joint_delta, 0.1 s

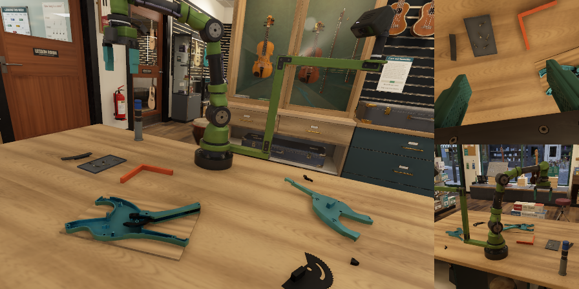R joints 46 5 0 78 -40 119 -85, 251 -260 367, 0 0 -100, 2 100 0, 94. Camera 854 318 388, -89 -32 -31, -37 93 9

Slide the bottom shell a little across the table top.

R475491514543526450605500
